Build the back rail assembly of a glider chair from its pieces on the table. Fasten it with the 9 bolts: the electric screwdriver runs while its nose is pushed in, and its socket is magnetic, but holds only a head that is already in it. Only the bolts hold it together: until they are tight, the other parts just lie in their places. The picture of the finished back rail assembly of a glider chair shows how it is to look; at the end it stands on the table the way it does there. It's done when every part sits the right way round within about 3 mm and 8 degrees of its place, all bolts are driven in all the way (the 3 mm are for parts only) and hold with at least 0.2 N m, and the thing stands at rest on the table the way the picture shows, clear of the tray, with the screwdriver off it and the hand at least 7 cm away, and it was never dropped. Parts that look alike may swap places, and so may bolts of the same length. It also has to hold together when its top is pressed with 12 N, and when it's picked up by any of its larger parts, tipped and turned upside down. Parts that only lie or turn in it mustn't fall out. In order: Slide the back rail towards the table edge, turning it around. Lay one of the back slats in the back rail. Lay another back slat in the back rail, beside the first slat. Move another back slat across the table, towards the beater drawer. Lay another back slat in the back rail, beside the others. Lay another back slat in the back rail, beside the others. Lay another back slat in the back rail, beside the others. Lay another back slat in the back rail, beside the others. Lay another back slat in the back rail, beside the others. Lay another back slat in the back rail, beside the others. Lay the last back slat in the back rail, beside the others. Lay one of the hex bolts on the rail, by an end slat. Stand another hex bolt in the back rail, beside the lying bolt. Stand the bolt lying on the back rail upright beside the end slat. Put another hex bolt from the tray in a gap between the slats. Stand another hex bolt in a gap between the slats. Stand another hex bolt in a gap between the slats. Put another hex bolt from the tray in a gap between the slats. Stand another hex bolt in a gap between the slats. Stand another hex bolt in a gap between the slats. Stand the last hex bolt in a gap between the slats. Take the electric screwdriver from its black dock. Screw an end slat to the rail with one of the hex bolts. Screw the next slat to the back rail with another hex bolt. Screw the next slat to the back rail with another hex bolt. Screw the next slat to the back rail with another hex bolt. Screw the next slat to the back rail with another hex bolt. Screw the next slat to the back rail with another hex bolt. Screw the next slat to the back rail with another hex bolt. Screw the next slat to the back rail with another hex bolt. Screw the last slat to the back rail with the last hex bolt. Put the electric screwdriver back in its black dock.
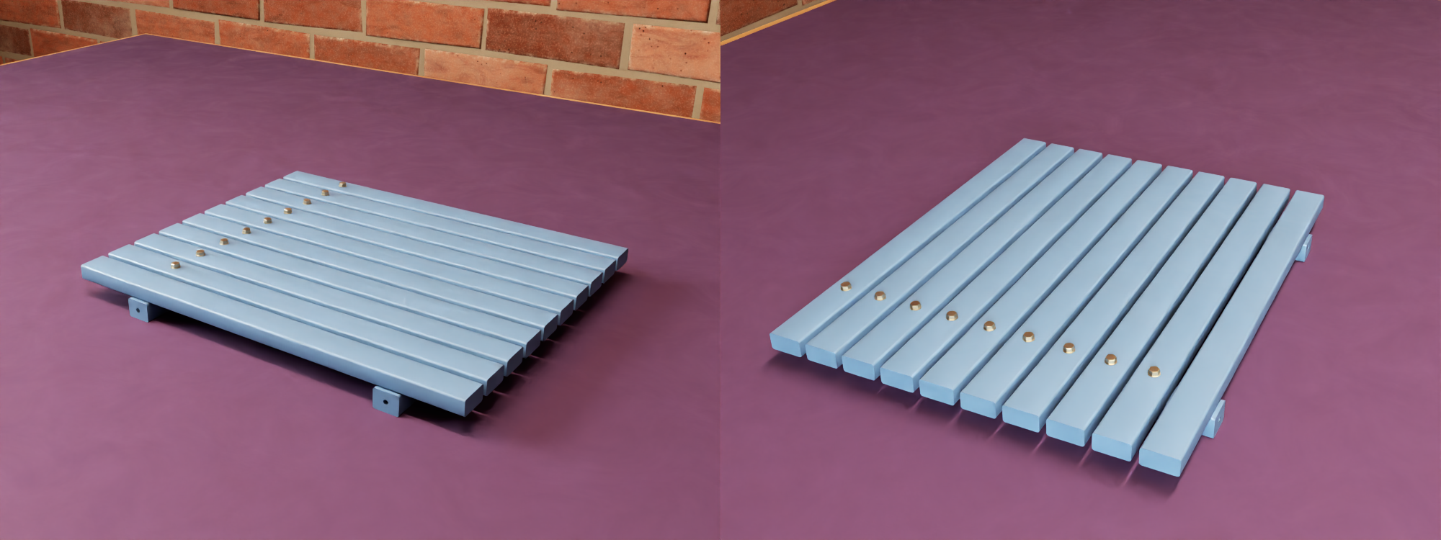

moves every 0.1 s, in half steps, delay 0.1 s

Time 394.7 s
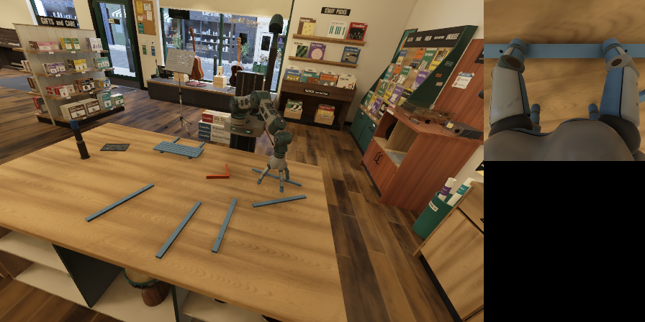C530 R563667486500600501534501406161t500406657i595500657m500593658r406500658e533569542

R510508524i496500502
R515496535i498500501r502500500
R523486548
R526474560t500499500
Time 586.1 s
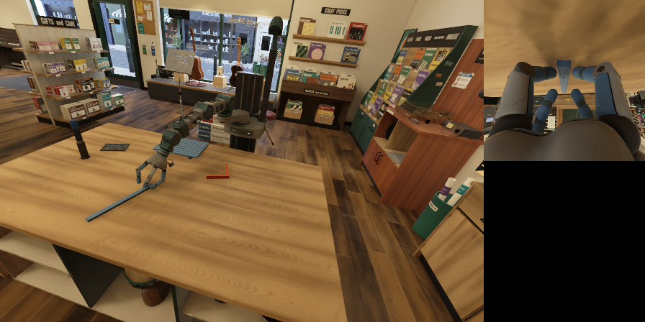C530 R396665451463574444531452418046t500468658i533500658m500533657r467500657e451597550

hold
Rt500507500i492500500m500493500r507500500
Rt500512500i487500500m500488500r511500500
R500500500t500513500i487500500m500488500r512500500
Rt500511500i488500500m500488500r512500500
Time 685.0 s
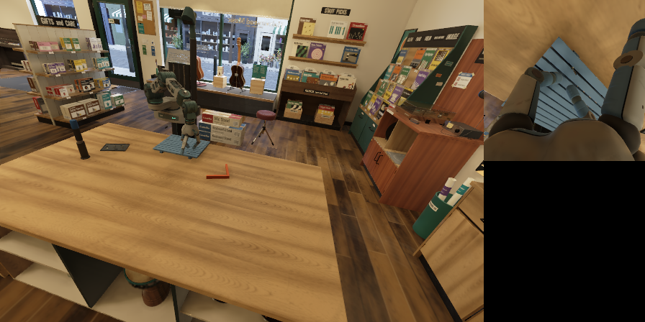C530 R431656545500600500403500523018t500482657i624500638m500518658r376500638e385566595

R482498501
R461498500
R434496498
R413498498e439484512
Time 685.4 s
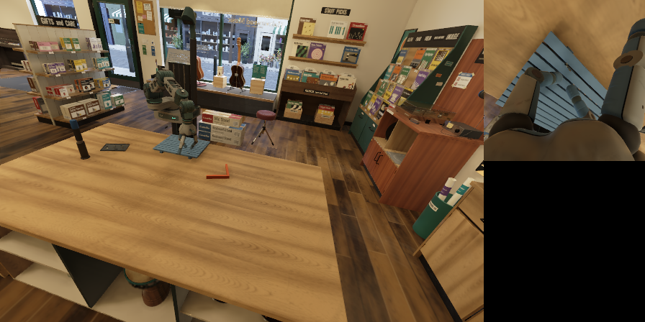C530 R423656545500600500403500523018t500482657i624500638m500518658r376500638e380563596

R403498500
R399498501
R399498499
R397500502
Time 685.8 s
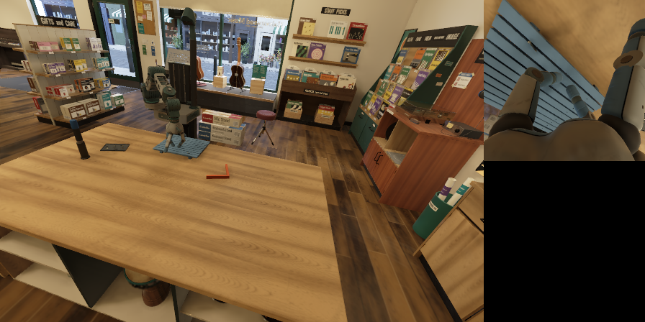C530 R402656545500600500403500523018t500482657i624500638m500518658r376500638e365559599

R394498505
R393496509
R395496510
R398496514e439488526
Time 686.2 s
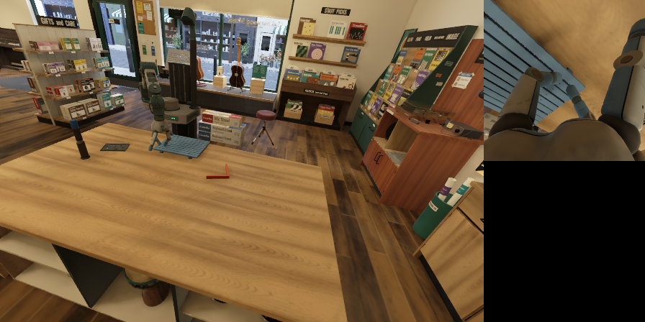C530 R379655547500600500403501522018t500482657i624500638m500518658r376500638e352554603

R399498516
R397500518
R399502518
R400502520
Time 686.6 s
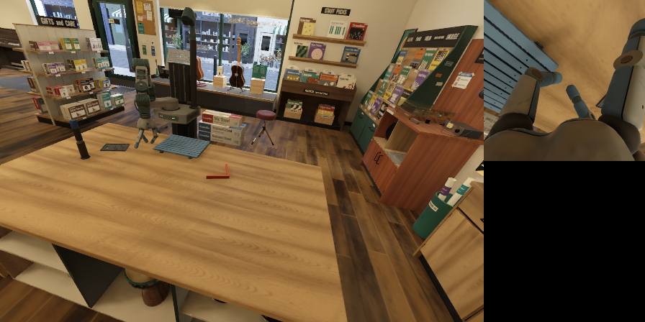C530 R358655550500600500403500522018t500482657i624500638m500518658r376500638e339551609

R400500521
R401500523
R402500527
R403500531500502500500
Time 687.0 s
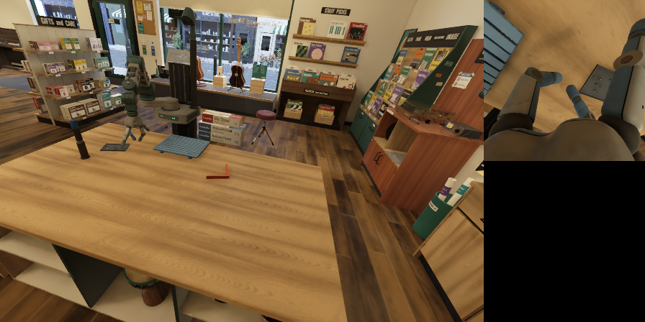C530 R336656555500600500403500522018t500482657i624500638m500518658r376500638e328549614

R405500531e450498531
R414506528
R432516524
R454522514
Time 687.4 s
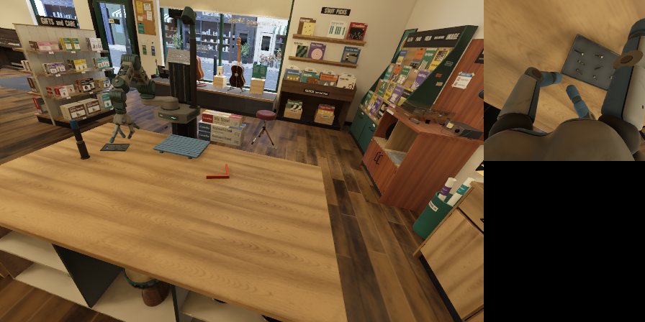C530 R318657561501600500403501523018t500482657i624500638m500518658r376500638e319549619

R477520508
R490516502
R498508500
hold
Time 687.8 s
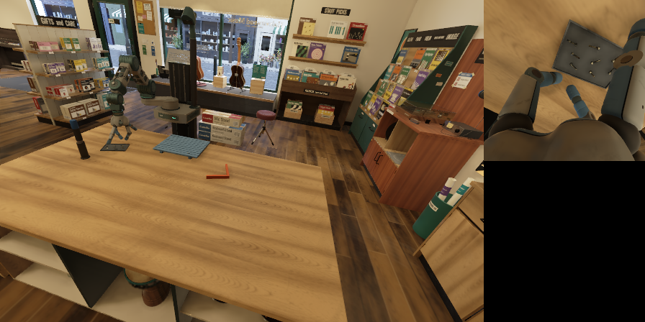C530 R315660562500600500403500523018t500482657i624500638m500518658r376500638e318550619

hold
hold
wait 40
R499502496
R495506489499500496500
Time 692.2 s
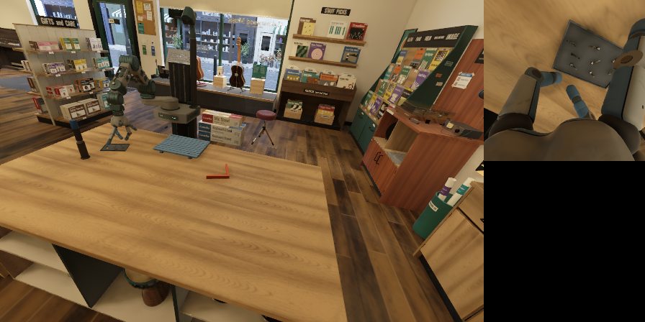C530 R315660562500600500403500523018t500482657i624500638m500518658r376500638e318550619

R493512481498502492500
R491518473497502488500
R491522471497502488500
R493522479498502492500
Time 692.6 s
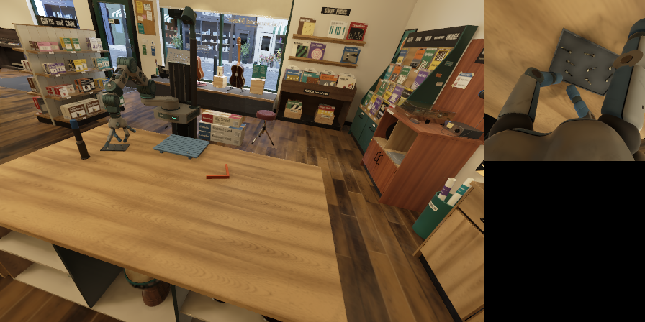C530 R313664557507600498403507524018t500482657i624500638m500518658r376500638e314554614

R495520489499502496500
R500514498
R500508500
hold
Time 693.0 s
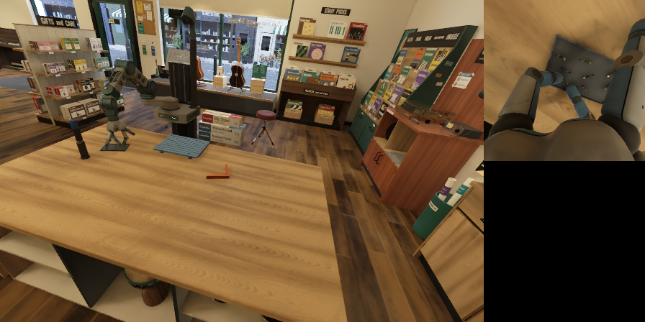C530 R313667556509600498404509525018t500482657i624500638m500518658r376500638e313557612

hold
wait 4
R500502500
R500506500
R500506500
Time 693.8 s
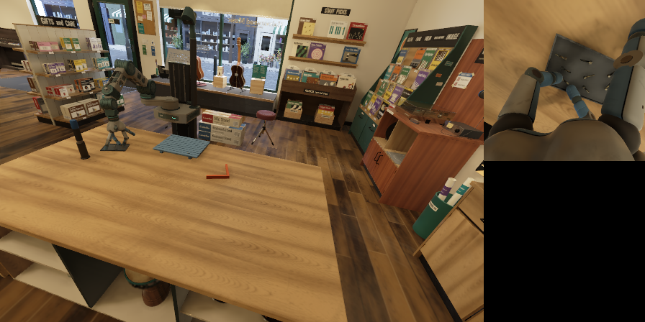C530 R313668556509600498404509525017t500482657i624500638m500518657r376500638e313557612

hold
hold
hold
Rm500502501
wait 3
Rm500503501
hold
R502502500t500503500m500499501
Rt500504500m500497501
Rt500505500m500496500
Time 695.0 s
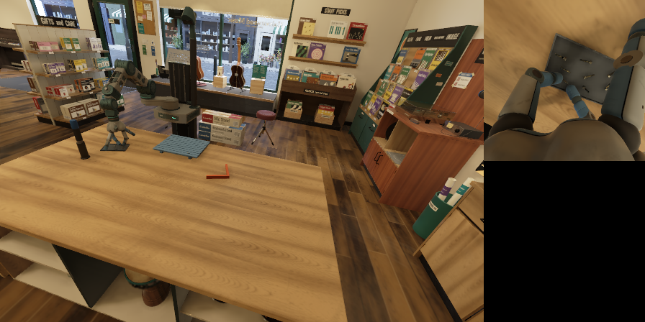C530 R313668556509600498404509525014t500484657i624500638m500517657r376500638e313557612

Rt500504500m500496500
Rt500503499m500496498r501500501
Rt500504497i497500502m500493496r504500503
Ri495500504r505500505
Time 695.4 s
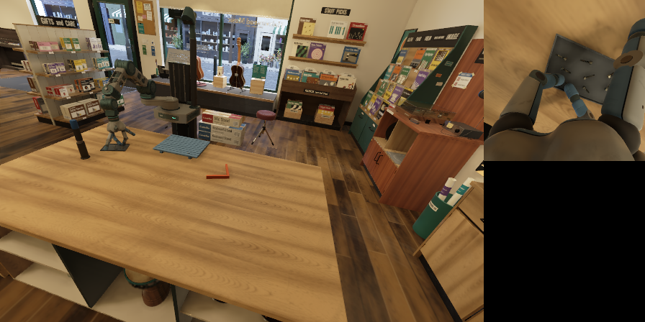C530 R313668556509600498404509525006t500488656i623500639m500513656r377500639e313557612

Rt500504498i494500505m500493497r506500505
Rt500503499i493500505m500493497r507500505
Rt500504499i493500505m500492497r506500505
Rt500505498i493500505m500491496r507500505
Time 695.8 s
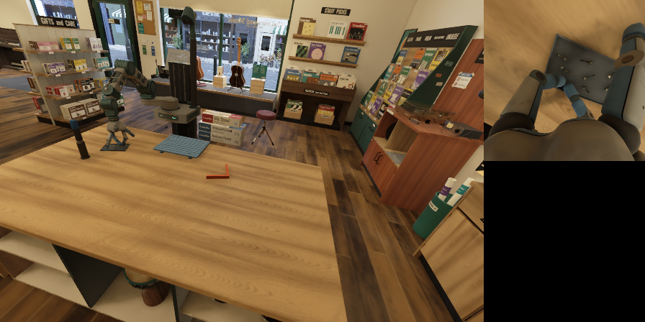C530 R313668556509600498404509525003t500490655i616500644m500511656r384500645e313557612

Ri494500504m500490495r507500505
Rt500506497i493500504m500489494r506500504
Ri493500504r506500504
Rt500505497i494500504r506500503
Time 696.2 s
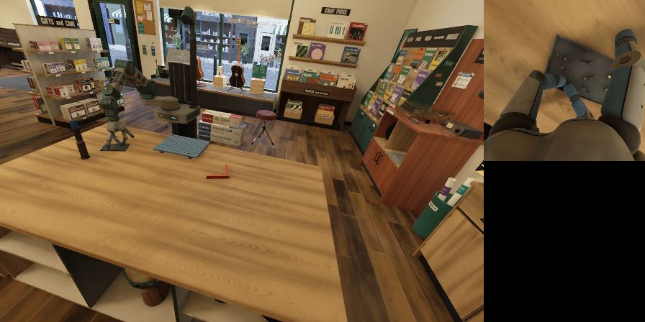C530 R313668556509600498404509525003t500490656i607500650m500511656r392500651e313557612

Ri495500503m500490494
Ri495500503r504500502
Ri494500503m500489494r506500503
Rt500506497i495500503r506500503
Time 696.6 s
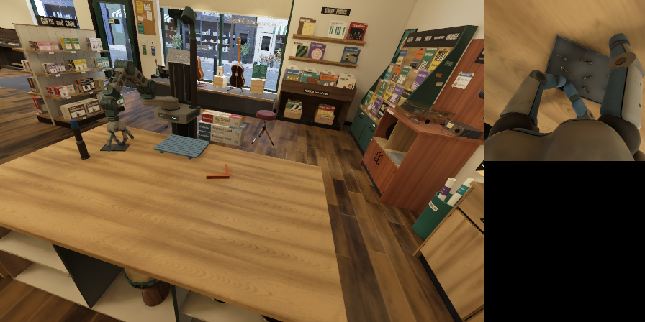C530 R313668556509600498404509525003t500490655i601500654m500511656r398500654e313557612

Ri496500502
hold
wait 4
R500500500
R500498500
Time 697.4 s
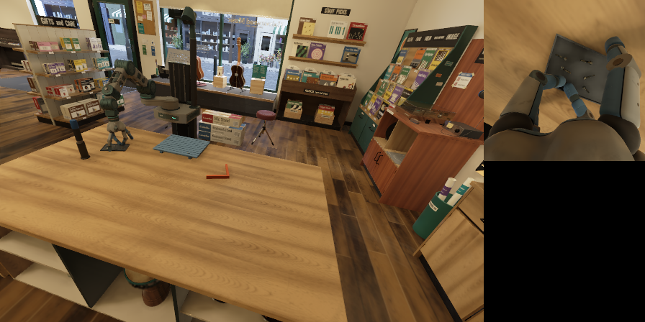C530 R313668556509600498404509525003t500490655i597500656m500511656r402500656e313557612

R500490500
R500480500
R504470499
R510462498
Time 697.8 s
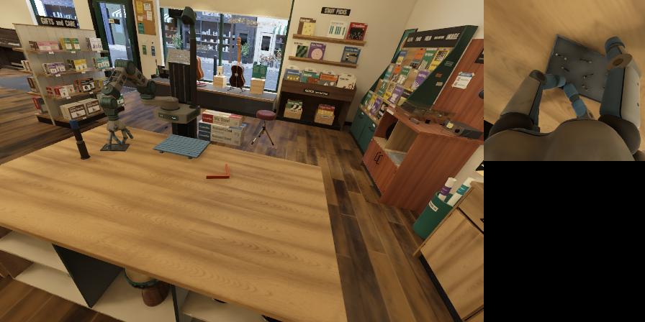C530 R313665556509600498404509525003t500490656i597500656m500511656r402500656e313555614

R530460494
R553466489e526488506
R574476483500498502500
R590486479
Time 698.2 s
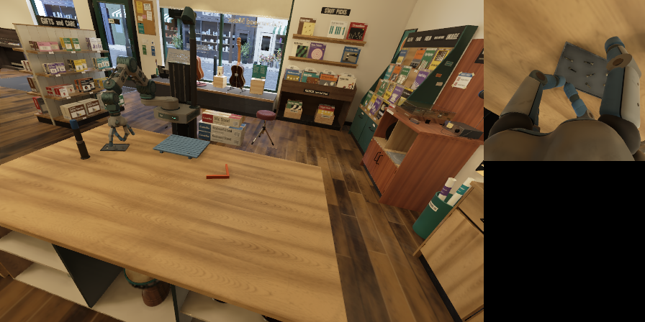C530 R321657554509600498404509525003t500490656i597500656m500511656r402500656e319552615

R597490477500500502500
R601496476501500504500
R602498480
R603498484500498502500e553508480
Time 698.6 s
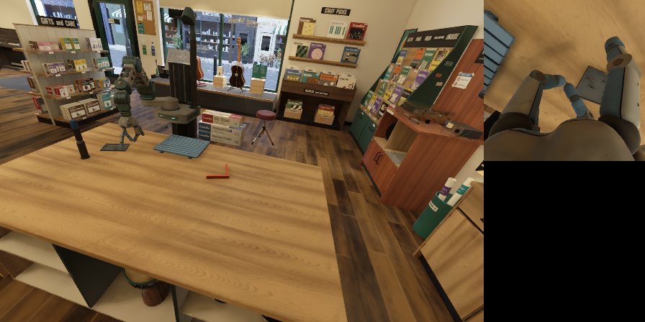C530 R342656549507600498403507525003t500490656i597500656m500511656r402500656e330551609

R600496489500498502500
R599498491
R603500492500498502500
R604498494
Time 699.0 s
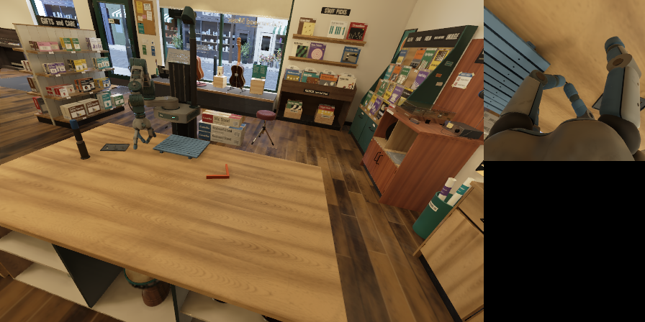C530 R363655547505600499403505524003t500490656i597500656m500511656r402500656e342553605

R604500496499500502500
R602502496499500502500
R603504500500498502500e562520486
R602500503500498502500
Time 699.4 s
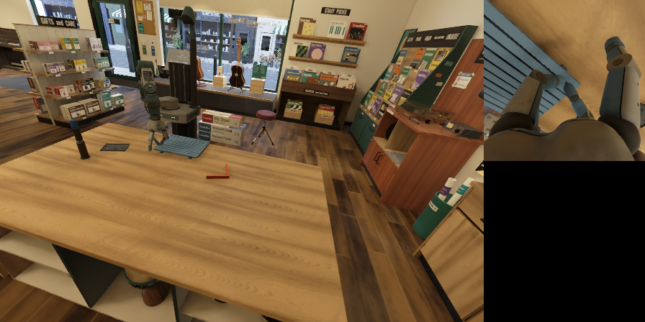C530 R383655546503600499403503524003t500490656i597500656m500511656r402500656e352554602

R601500507
R599496510500500502500
R594500511501500504500
R587500509
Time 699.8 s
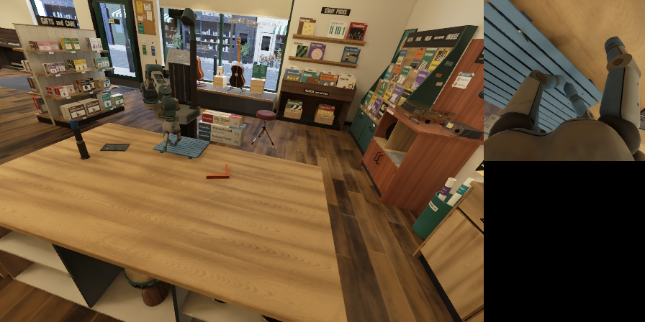C530 R405655547502600500403502523003t500490656i597500656m500511656r402500656e366558600

R570502507
R545506505
R521506503
R509504502
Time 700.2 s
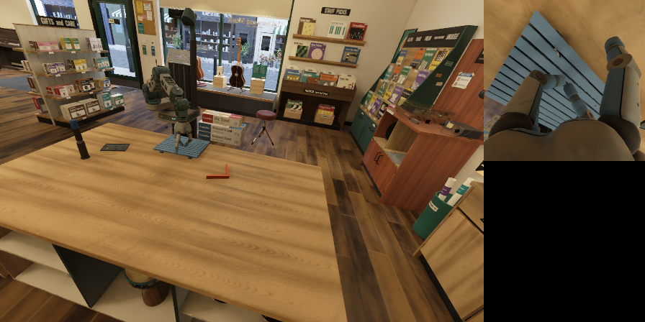C530 R420656549500600500403500523003t500490656i597500656m500511656r402500656e377561598

R502500500
hold
hold
hold
hold
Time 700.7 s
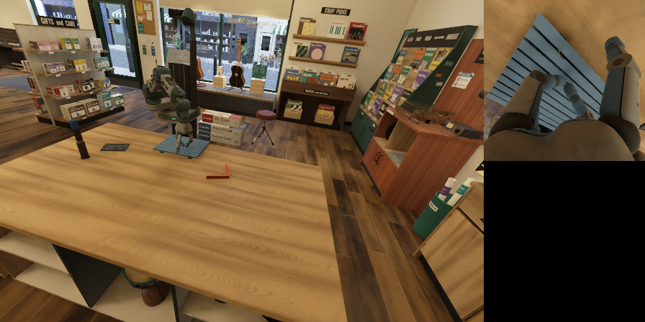C530 R421656549501600500403501523003t500490656i597500656m500511656r402500656e377561598

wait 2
R500500500500500502500
hold
R500500498
R494504493
R490510486
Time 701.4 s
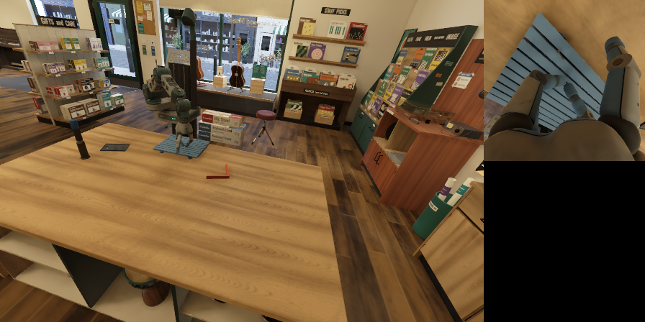C530 R421656548500600500403500523003t500490656i597500656m500511656r402500656e378561598

R487516474
R486518470
R488520478
R493518487
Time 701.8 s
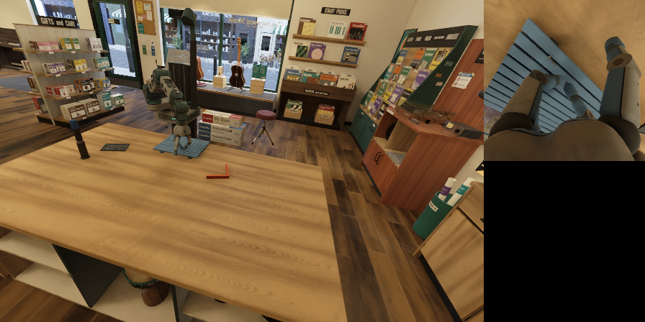C530 R418660543500600500403500523003t500490656i597500656m500511656r402500656e377564594

R497512495
R500506498
R500504500
hold
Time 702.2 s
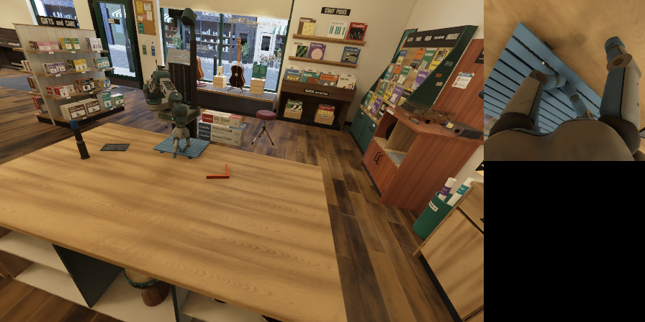C530 R417662542500600500403500523003t500490656i597500656m500511656r402500656e378565593

hold
hold
hold
hold
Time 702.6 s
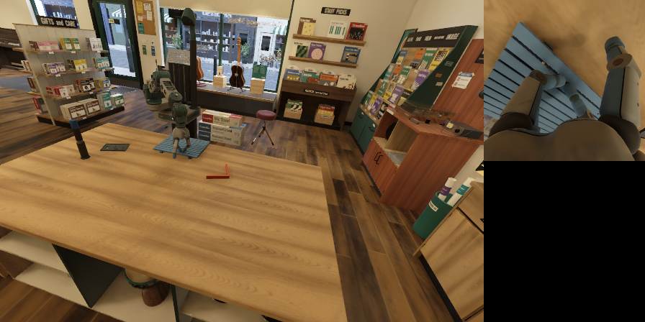C530 R417662542500600500403500523003t500490656i597500656m500511656r402500656e378565593

Rt500505497i501500499m500490494r499500499
Rt500501499i510500495m500496497r490500495
Rt500495501i518500489m500503500r479500487
Rt500492502i521500486m500508502
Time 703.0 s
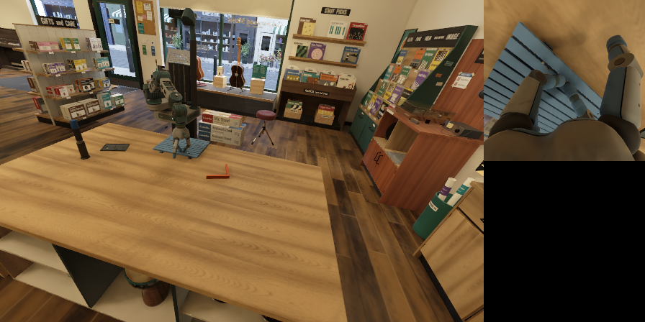C530 R417662542500600500403500523003t500488656i606500651m500511655r393500651e378565594

Ri518500487r486500490
Rr490500492
hold
hold
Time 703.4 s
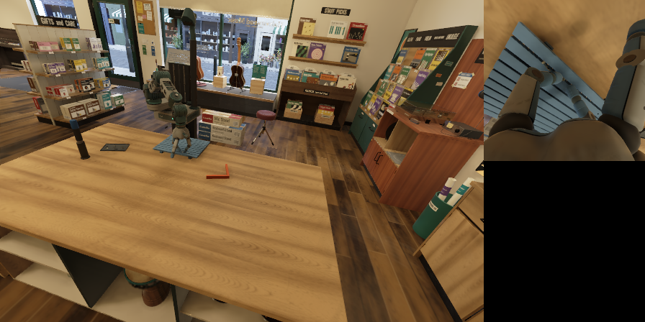C530 R417662542500600500403500523018t500481658i623500639m500518658r377500640e378565594

R500498500
R500496500
R500492498
R500486498
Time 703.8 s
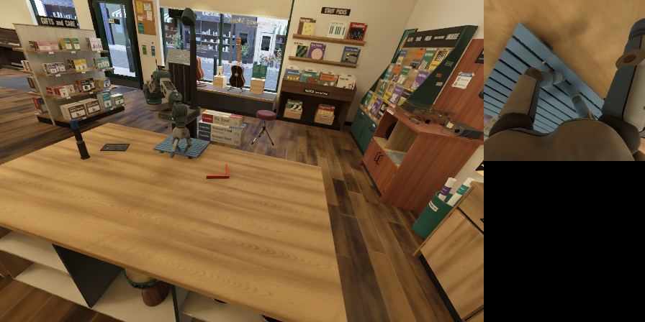C530 R417662542500600500403500523018t500481658i624500638m500518658r376500638e378565594

R501480504
R508480516
R513482528
R516486531
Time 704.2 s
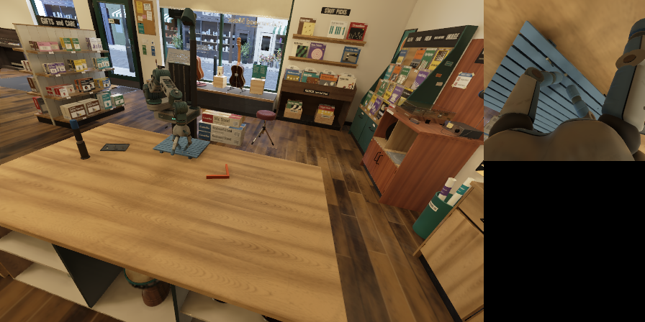C530 R419658545500600500403500523018t500481658i624500638m500518658r376500638e377562596

R513490526
R508496515
hold
hold
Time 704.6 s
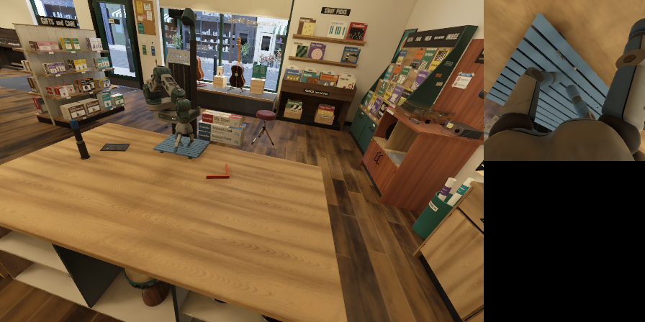C530 R421656549500600500403500523018t500481658i624500638m500518658r376500638e378560598

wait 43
R502500500
R506500499500504500500
R515500496500510500500
R527500493500518500500
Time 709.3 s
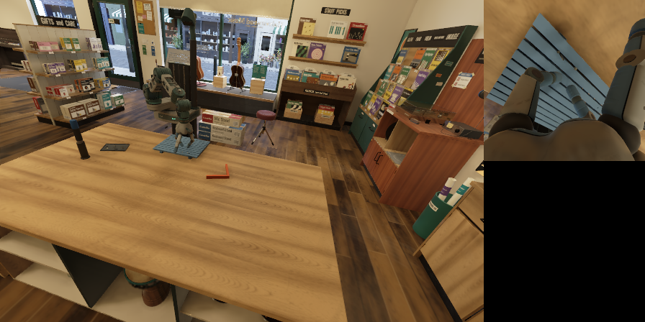C530 R422656548500600500403500525018t500481658i624500638m500518658r376500638e379561597

R537500493500522500500
R539500492500524500500
R537500493500524500500
R527500493500518500500
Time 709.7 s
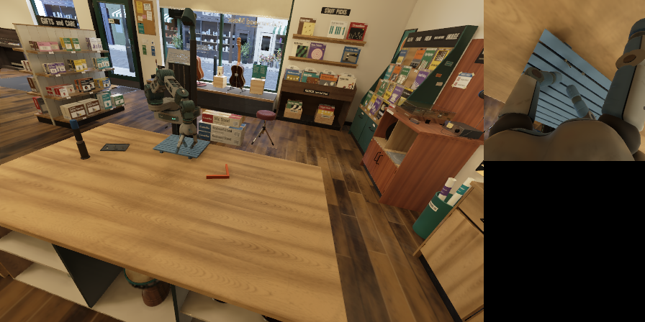C530 R429656547500600500409500541018t500481658i624500638m500518658r376500638e385564595

R517500496498510500500
hold
R502498501500502498500
R500500500
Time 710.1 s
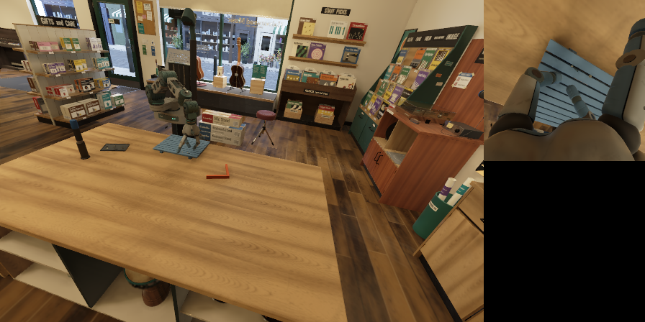C530 R433656546500600500412500547018t500481658i624500638m500518658r376500638e387564595

R500500500500500500500
hold
hold
hold
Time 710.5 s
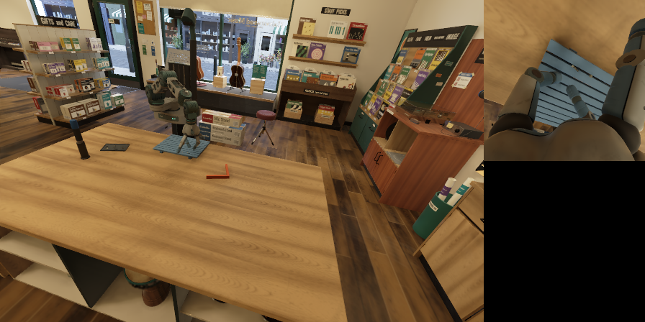C530 R433656546500600500412500547018t500481658i624500638m500518658r376500638e387564595

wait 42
R497500497
R494504491499500496500
R488508485496500493500
R479512476493500489500e468506496
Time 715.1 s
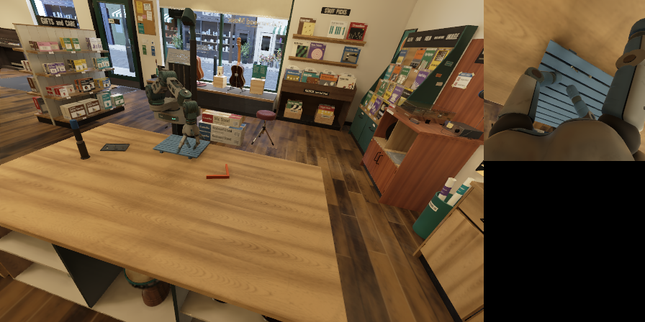C530 R432657545502600499412502547018t500481658i624500638m500518658r376500638e385564594

R477514475493500489500
R483516482496500491500
R493516489
R499512496
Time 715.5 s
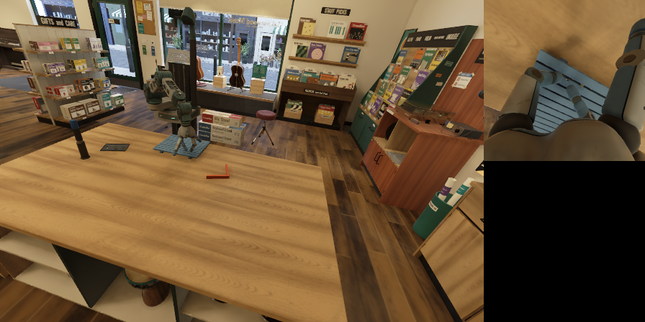C530 R428660540508600495412509547018t500481658i624500638m500518658r376500638e380566593

R498508499
R500504500
hold
R500500500
